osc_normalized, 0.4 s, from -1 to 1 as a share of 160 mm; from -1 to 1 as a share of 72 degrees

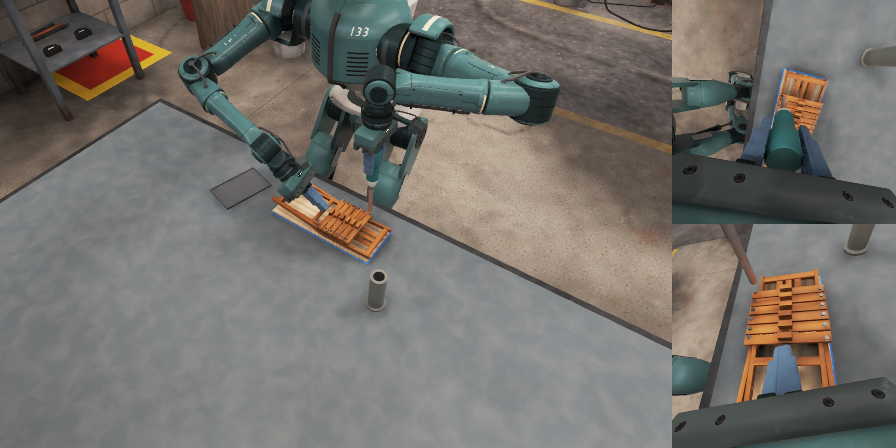R 378 128 809, -13 72 -68, 98 18 0, 0. L 332 243 981, -1 0 -100, 100 1 -1, 34. Base. Camera 1038 621 1704, -53 -37 -76, -57 82 0

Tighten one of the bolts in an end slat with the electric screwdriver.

[0.000, 0.000, 0.000, 0.000, 0.000, 0.000, 1.00, -0.022, 0.005, -0.035, 0.000, 0.000, 0.000, 1.00, 0.000, 0.000, 0.000]
